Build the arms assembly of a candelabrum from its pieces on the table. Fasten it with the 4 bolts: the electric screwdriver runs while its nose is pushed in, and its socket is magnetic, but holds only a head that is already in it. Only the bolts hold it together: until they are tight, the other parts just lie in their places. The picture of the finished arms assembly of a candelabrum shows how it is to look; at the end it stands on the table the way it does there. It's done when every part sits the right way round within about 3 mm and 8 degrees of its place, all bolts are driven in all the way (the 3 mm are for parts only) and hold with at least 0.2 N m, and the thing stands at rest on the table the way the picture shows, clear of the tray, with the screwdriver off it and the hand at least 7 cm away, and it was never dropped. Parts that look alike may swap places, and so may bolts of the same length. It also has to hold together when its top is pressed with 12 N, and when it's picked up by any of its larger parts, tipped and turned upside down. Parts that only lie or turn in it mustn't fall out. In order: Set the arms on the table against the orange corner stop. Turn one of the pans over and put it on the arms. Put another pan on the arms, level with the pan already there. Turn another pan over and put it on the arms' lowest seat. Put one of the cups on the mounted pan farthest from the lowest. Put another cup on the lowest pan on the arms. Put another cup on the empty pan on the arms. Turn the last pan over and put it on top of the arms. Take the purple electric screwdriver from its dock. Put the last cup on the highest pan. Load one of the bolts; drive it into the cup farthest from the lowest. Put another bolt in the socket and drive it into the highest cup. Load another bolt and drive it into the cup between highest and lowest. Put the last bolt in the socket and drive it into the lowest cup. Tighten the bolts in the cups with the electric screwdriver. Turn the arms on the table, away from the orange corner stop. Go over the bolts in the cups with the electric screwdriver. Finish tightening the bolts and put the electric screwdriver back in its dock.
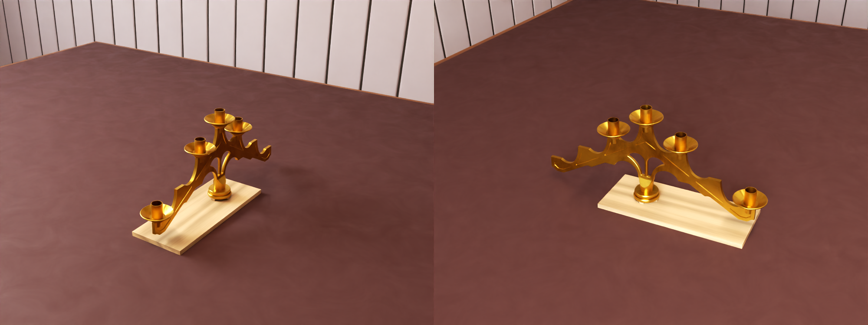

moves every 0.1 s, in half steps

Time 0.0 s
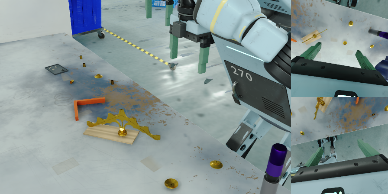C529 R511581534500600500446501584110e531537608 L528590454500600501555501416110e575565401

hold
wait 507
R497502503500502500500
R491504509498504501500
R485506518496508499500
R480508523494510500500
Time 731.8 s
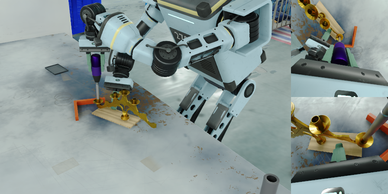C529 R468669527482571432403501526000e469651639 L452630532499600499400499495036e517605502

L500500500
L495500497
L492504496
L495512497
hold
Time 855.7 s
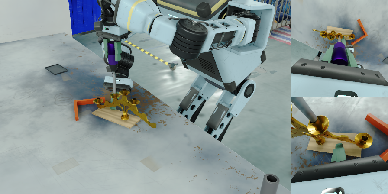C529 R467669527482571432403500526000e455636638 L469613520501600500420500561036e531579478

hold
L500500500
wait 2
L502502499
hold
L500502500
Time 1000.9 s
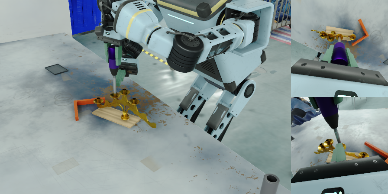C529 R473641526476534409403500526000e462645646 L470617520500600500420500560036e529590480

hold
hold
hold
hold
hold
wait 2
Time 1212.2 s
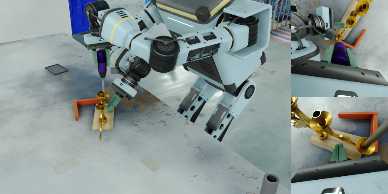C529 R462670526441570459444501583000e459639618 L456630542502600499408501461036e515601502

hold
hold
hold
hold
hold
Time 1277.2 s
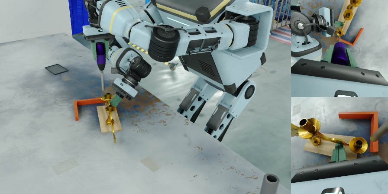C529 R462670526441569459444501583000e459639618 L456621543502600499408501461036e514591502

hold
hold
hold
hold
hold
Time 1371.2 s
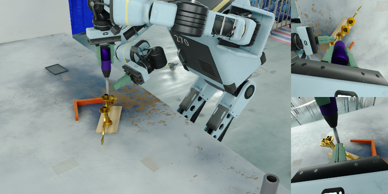C529 R470641520423534446442501582000e459631606 L463616516501600499408501461035e531566483

hold
hold
hold
L500502500
L500502500
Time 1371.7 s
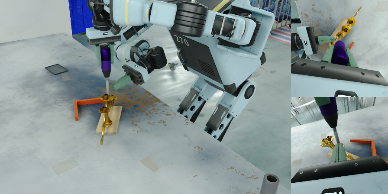C529 R470641520423534446442501582000e459631606 L463616516501600499408501461035e531566483

L500500500
hold
hold
hold
hold
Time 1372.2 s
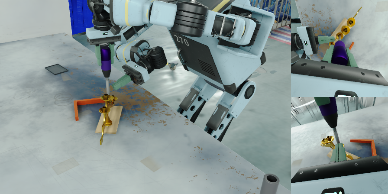C529 R470641520423534446442501582000e459631606 L464616516501600499408501460036e531566483

hold
L500502500
hold
hold
hold
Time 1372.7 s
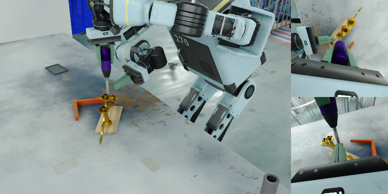C529 R470641520423534446442501582000e459631606 L463616516501600499408501461036e531566483

hold
hold
hold
hold
hold
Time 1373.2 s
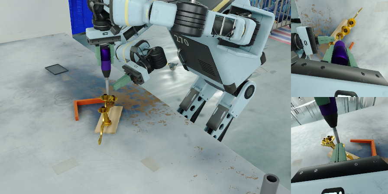C529 R470641520423534446442501582000e459631606 L463616516501600499408501460036e531566483

hold
hold
L500500500
hold
hold
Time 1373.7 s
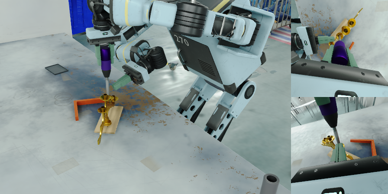C529 R470641520423534446442501582000e459631606 L463616516501600499408501461036e531566483

L501502502
L501500502
L501504502
L500510500
L500512500
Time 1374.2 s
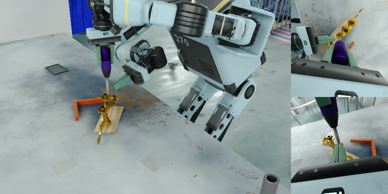C529 R470641520423534446442501582000e459631606 L463616517501600498408500461036e531566483

L500508500
L500504500
L502502499
hold
L503506501
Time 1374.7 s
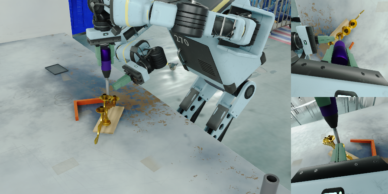C529 R470641520423534446442501582000e459631606 L464616516501600500409501459036e532566482

L500506500
L500506500
L500508500
hold
L500504500
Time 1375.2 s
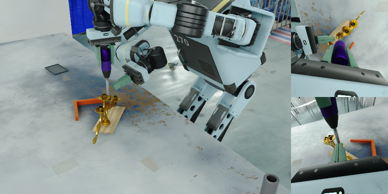C529 R470641520423534446442501582000e459631606 L463617517501600499409500459036e531566482

L500500500
L502502499
L502510499
L500508500
hold
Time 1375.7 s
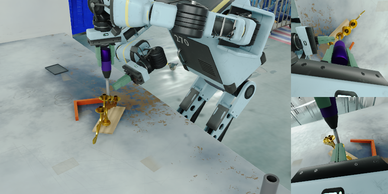C529 R470641520423534446442501582000e459631606 L464616516501600499408501460036e531566482

hold
hold
L500500500
L500496500
L500496500
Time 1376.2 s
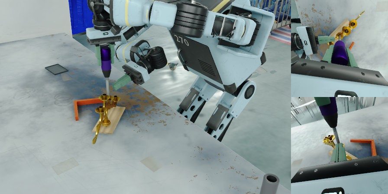C529 R470641520423534446442501582000e459631606 L464616516501600499408501460036e531566482

hold
hold
hold
Le466644499
Re497498499
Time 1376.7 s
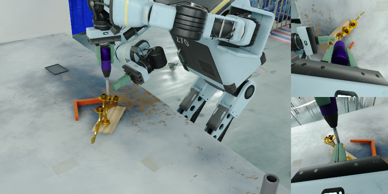C529 R470641520423534445442501582000e459632606 L463616517501600498408500462036e529573482

Le481594500
hold
hold
L501498502
L501500502
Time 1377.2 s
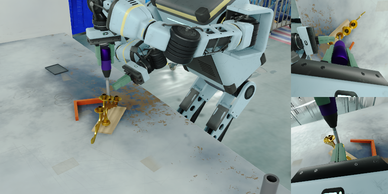C529 R470641520423534446442501582000e459631606 L464616516502600499408501461036e527585482

L500498500
hold
hold
hold
L501502502
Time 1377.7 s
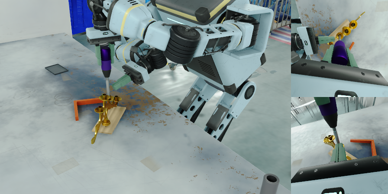C529 R470641520423534446442501582000e459631606 L464616516502600499408501461036e527584482

L499500503
hold
L500500500
hold
hold
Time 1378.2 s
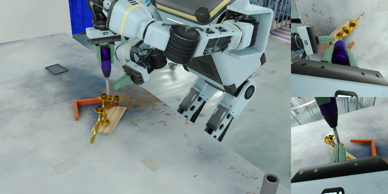C529 R470641520423534446442501582000e459631606 L463616517501600499408501461036e527585482

hold
hold
hold
hold
hold
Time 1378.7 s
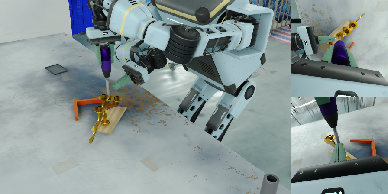C529 R470641520423534446442501582000e459631606 L464616517501600499408501461036e527584482

hold
hold
hold
hold
hold
